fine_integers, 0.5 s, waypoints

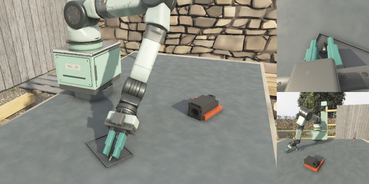R 331 -413 24, 0 -78 -62, -100 -1 1, 22. Camera 638 -919 476, -36 84 -40, 92 39 -1
33135,-41301,2427,16984,-16685,8067,2155

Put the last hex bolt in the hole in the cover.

33098,-41316,3068,16982,-16682,8062,0
